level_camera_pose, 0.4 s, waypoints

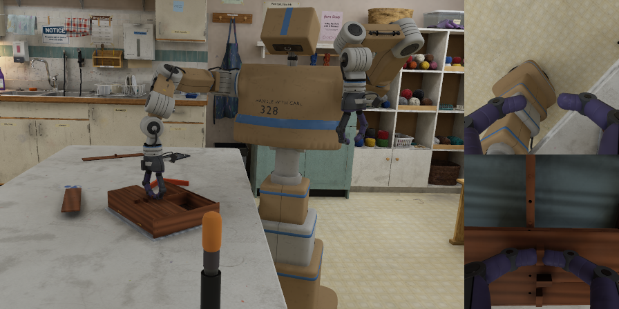R -234 444 1245, 3 100 -2, 66 -4 -75, 2, tips 0 -11 129, 0 7 129. L 351 225 1154, 5 100 0, -76 4 -65, 32, tips 0 25 131, 0 -24 131. Base. Camera 506, 1 23 97, 100 -3 0
R441611561503600498566496425002t500500500i500500500 L588556539505600500424504435032t500500500i500500500 B500500500

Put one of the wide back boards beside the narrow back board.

R442611561503600498566496425000t500503499i500496499 L588556539505600500424503435033
